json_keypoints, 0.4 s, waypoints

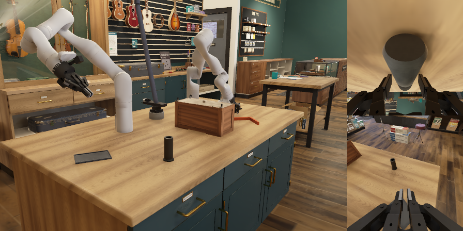R 270 -694 291, 71 30 -64, 39 -92 0, 8. L 331 461 23, 0 63 -78, -100 0 0, 56. Camera 1226 -1304 464, -62 75 -24, 77 64 1
{"right": {"points": [185.0, -730.0, 368.1, 264.4, -681.0, 291.3, 275.4, -706.8, 291.3]}, "left": {"points": [330.7, 385.6, 116.5, 292.7, 461.2, 23.3, 368.7, 460.9, 23.0]}}

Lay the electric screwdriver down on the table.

{"right": {"points": [185.0, -730.0, 368.1, 264.2, -680.6, 291.3, 275.6, -707.2, 291.3]}, "left": {"points": [329.6, 385.2, 123.6, 291.6, 460.6, 30.2, 367.7, 460.4, 30.0]}}
